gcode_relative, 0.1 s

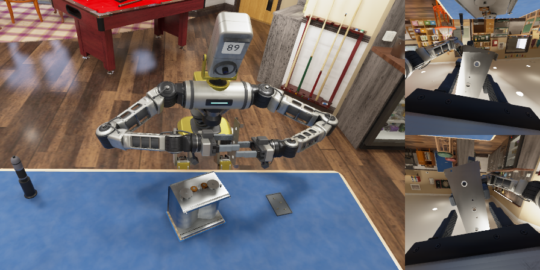R 373 -3 1125, 0 100 0, -96 0 -27, 73. L 381 15 1096, 0 -100 0, 97 0 26, 60. Base. Camera 1084 -290 1759, -75 18 -63, 15 98 11

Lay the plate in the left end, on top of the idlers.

T2 G91 G1 X0.0 Y0.0 Z0.0 A0.0 B0.0 C0.0 S50.0
